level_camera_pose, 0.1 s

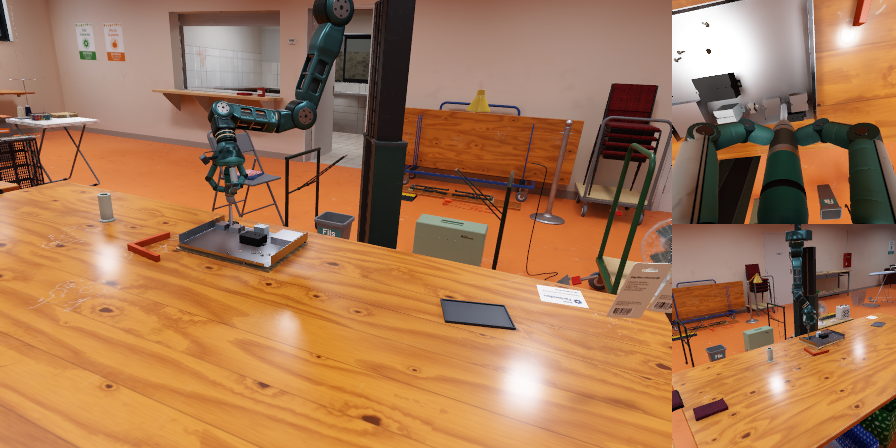R -310 360 1245, 1 100 0, -47 0 88, 24, tips 0 -21 135, 18 10 134, -17 10 134. Base. Camera 494, 2 34 94, 100 -5 0
R422590561501600500453500588024t500500500i500500500m500500500 B500500500

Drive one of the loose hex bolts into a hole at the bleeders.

R423591562501600500453500588010t500512492i486483485m509497494
